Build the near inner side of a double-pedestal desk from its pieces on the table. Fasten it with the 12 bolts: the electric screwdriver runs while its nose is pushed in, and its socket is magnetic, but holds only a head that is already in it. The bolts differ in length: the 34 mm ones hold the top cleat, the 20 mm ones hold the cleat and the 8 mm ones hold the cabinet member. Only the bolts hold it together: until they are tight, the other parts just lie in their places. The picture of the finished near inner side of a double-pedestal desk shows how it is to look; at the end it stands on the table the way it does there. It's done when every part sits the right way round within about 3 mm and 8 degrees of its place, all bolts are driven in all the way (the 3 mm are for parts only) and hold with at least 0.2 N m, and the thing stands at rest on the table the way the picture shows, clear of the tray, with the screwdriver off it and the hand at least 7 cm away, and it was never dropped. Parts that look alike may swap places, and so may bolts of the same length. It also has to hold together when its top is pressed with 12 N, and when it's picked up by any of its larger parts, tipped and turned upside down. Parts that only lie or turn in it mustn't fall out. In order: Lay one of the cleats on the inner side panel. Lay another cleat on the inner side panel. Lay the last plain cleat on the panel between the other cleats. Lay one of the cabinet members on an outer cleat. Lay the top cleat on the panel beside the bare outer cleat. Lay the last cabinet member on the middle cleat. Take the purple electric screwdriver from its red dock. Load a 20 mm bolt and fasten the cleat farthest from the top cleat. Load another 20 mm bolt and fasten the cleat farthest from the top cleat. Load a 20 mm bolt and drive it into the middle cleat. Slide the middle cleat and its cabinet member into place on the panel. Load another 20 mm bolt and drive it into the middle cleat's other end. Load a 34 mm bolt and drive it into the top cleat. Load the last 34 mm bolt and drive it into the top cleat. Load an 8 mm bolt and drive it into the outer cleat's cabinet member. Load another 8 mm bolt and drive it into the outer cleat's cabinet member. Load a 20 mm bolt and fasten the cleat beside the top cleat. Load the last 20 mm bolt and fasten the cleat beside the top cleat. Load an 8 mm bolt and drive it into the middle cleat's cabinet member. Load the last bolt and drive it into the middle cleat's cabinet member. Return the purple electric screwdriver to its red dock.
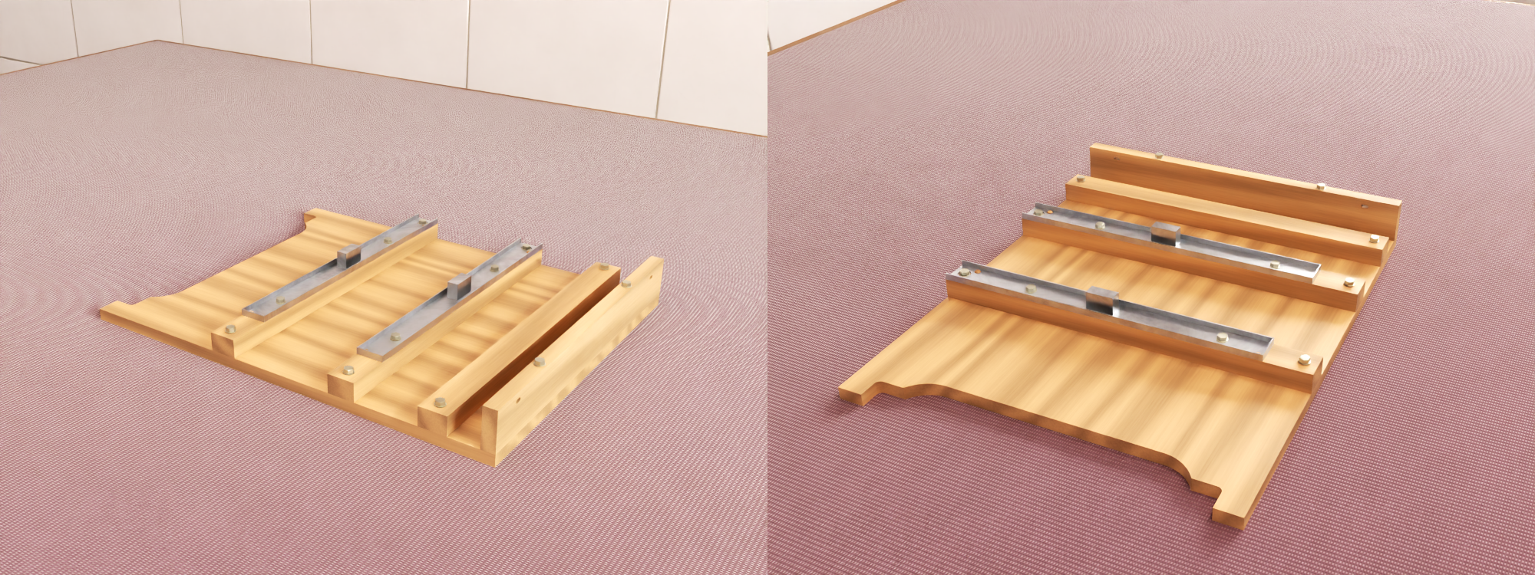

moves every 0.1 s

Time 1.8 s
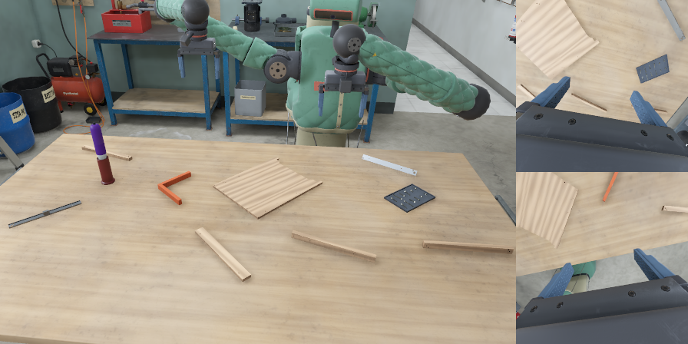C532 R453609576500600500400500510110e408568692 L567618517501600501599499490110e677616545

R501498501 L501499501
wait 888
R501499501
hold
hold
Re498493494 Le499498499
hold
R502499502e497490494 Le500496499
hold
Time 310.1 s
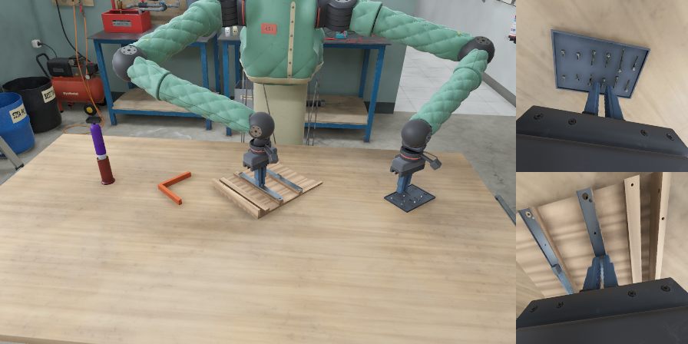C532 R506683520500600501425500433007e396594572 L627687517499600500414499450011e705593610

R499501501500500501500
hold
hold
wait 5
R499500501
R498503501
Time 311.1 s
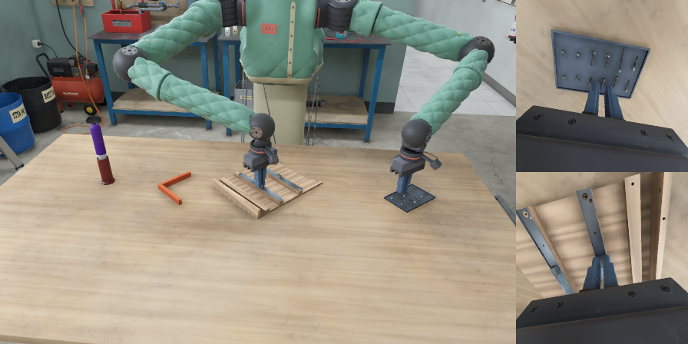C532 R506684519499600501425500433007e397594572 L627687517499600500414499450011e705593610

R498504501
hold
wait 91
R499500501500500500514
R499500501500500500509
hold
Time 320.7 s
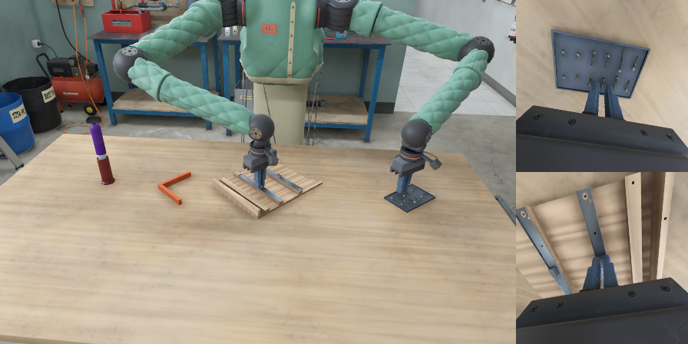C532 R505685519499600501425500433007e396594572 L627687517499600500414499450011e705593610

hold
hold
hold
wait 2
R499497501
R499495501
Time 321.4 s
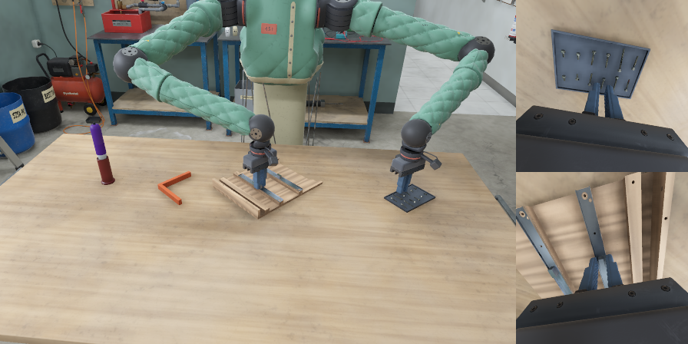C532 R505685519499600501425500433016e397594572 L627687517499600500414499450011e705593610

R499491501
R499485501500501500500
R497478501500502500540
R494469502499504500540
R490462503499507500540
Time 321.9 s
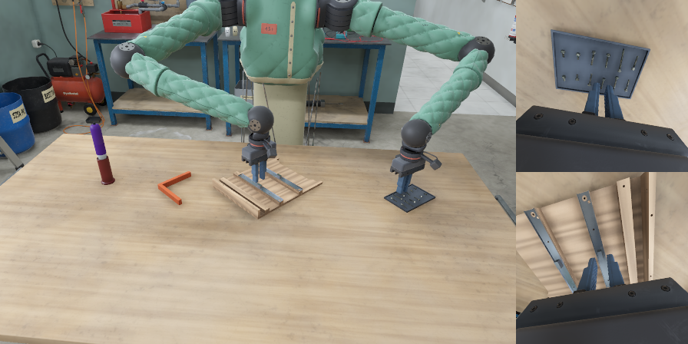C532 R504676520499600500423499436030e394590573 L627687517499600500414499450011e705593610

R485456503500511500536
R481452503500513500500
R478449503500516500500
R476448504500517500500
R475447505500518500500
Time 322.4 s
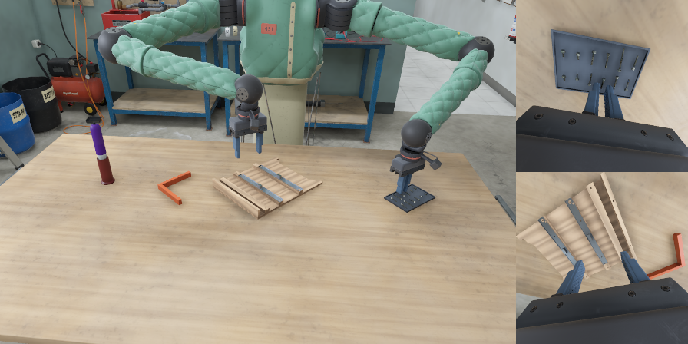C532 R495652521499600500410499457066e384579578 L627687517499600500414499450011e705593610

R475448505500518500500
R474449505500518500500e484476512
R472454505500518500500 Le495500493
R467461505500518501500e482484517
R461469505500518500500 Le495498493
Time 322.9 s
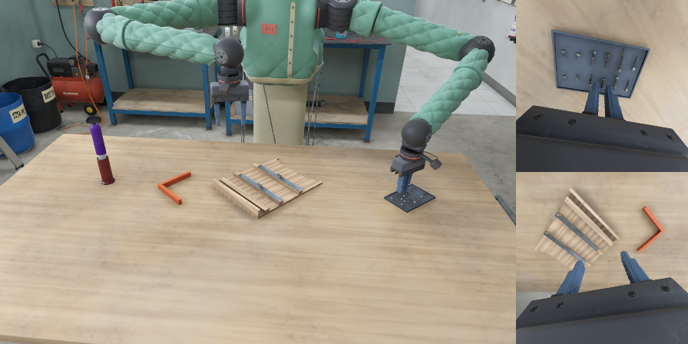C532 R482629523499600499401499485066e372565588 L627687517499600500414499450011e705592610

R453485507501517500500
R448489506500517500500
R443499508500518500500
R442498507500518500500
R442498508500518501500
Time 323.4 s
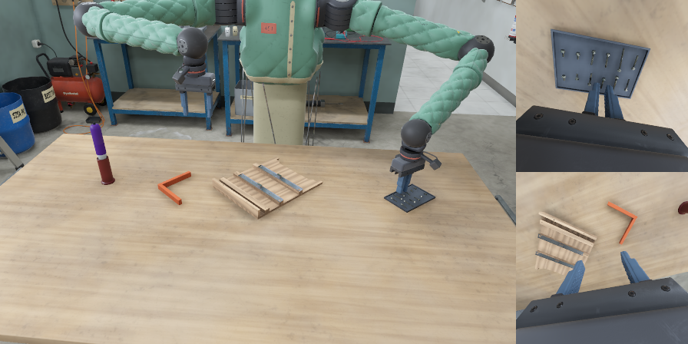C532 R454623526499600500402499520066e356565606 L627687517499600500414499450011e705592610

R443498508500518501500
R444499508499518500500
R443500508499518500500e481501535
R443499509500517500500
R443498509500517501500
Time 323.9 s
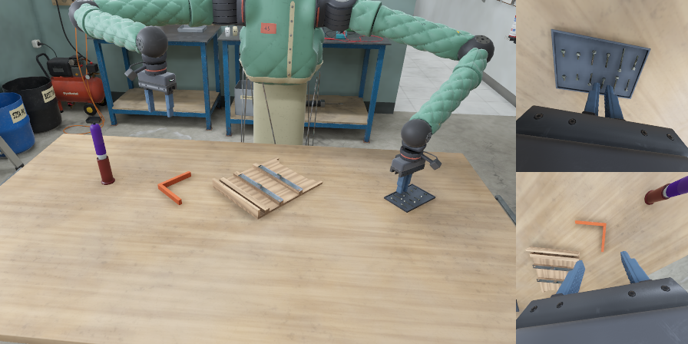C532 R424623530499600499414499551066e344565628 L627687517499600500414499450011e705592610

R444500509500518501500
R443500508499518500500
R444500507499518500500e490500528
R443502508500518501500
R443505508500518501500
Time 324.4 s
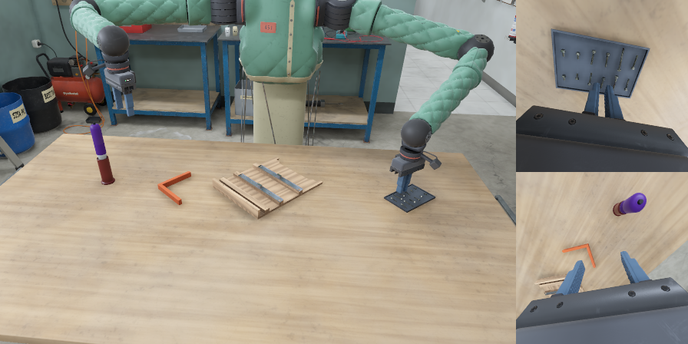C532 R395623534498600499435499576066e337566646 L627687517499600499414499450011e705591609

R445509508499517500500
R452512507499515500500
R461515506500513500500
R471521505500510501500
R480526503500506501500
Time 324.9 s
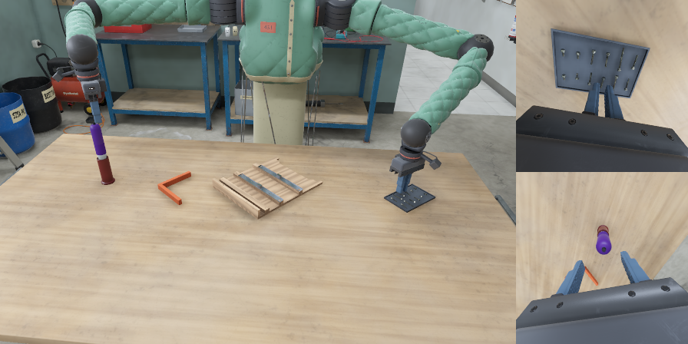C532 R372632537498600500457500590066e334568658 L627687517500600500414499450011e705592609

R491529501499503500500
R497530501e502504492
R499527501 Le497505495
R500522500e502504489
R500516501
